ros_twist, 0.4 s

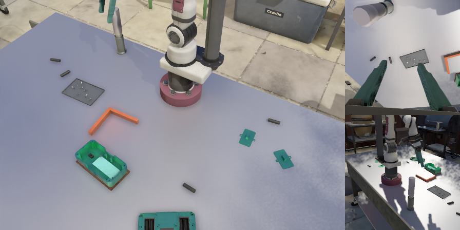R 20 -316 265, 23 -19 -96, 45 89 -7, 62. Camera 783 442 936, -54 -34 -77, -52 86 -1

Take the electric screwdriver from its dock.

twist: {linear: {x: -0.208, y: -0.044, z: 0.001}, angular: {x: 0.03, y: -0.17, z: -0.48}}
gripper: {position: 0.062}
